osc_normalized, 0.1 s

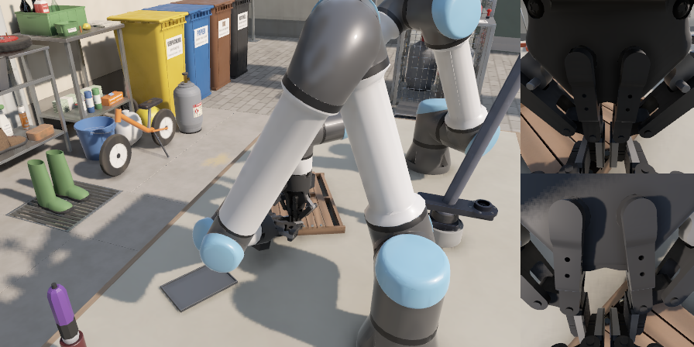R 358 132 812, 1 0 -100, 91 -42 0, 4. L 364 147 808, -38 -86 -34, -91 40 0, 30. Camera 72 1046 1454, 34 -82 -47, -93 -38 -2

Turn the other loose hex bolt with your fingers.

[0.000, 0.000, 0.000, 0.000, 0.000, 0.000, 1.00, 0.000, 0.000, 0.000, 0.000, 0.000, 0.000, 1.00]
